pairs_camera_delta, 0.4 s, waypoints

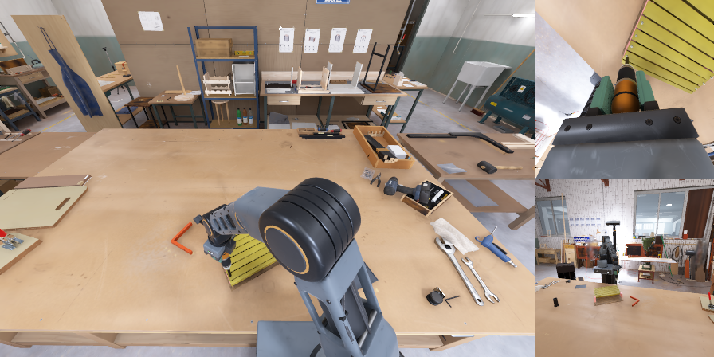R -158 247 654, -14 71 69, 43 -58 69, 35. Base. Camera 1620, 0 -76 -65

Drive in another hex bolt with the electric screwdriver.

position x=-1 y=+3 z=+2 grip=-10
